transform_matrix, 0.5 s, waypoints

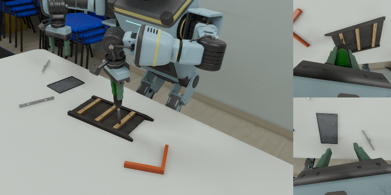R 393 -298 903, -1 0 -100, 26 -97 -1, 70. L 520 191 923, -14 -2 -99, -33 -94 7, 31. Base. Camera 1222 830 1461, -70 -51 -50, -62 78 8
right matrix: 0.965 0.262 -0.006 0.393 0.262 -0.965 0.004 -0.298 -0.005 -0.005 -1.000 0.903; gripper: 0.070
left matrix: 0.933 -0.331 -0.141 0.520 -0.337 -0.941 -0.020 0.191 -0.126 0.066 -0.990 0.923; gripper: 0.031
base: 0.000 0.000 0.000

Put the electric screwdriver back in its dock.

left matrix: 0.842 -0.287 -0.457 0.568 -0.354 -0.933 -0.066 0.198 -0.407 0.217 -0.887 0.915; gripper: 0.000
